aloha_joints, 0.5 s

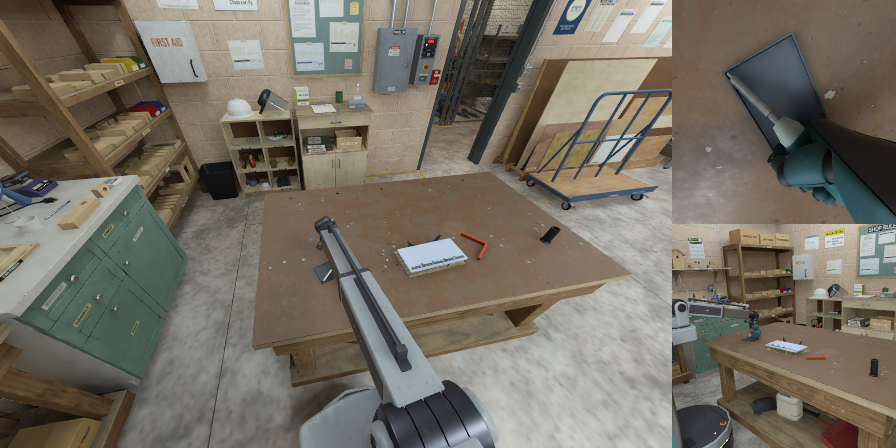R joints -6 76 254 -23 -99 -32, 655 -23 30, -67 -64 -37, 36 16 -92, 0, tips 36 65 102, 19 31 73, 5 28 74, -8 26 68, -20 28 68. Torso joints 645. Base. Camera 37 156 872, 73 -13 -67, -18 -98 0
[-0.107, 1.330, 0.254, -0.394, -1.719, -0.553, 0.00, 0.036, 0.065, 0.102, 0.019, 0.031, 0.073, 0.005, 0.028, 0.074, -0.008, 0.026, 0.068, -0.020, 0.028, 0.068, 0.645, 0.000, 0.000, 0.000]

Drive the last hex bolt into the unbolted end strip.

[-0.110, 1.373, 0.245, -0.468, -1.716, -0.528, 0.00, 0.035, 0.068, 0.101, 0.019, 0.030, 0.068, 0.005, 0.029, 0.073, -0.009, 0.027, 0.061, -0.018, 0.028, 0.053, 0.645, 0.000, 0.000, 0.000]
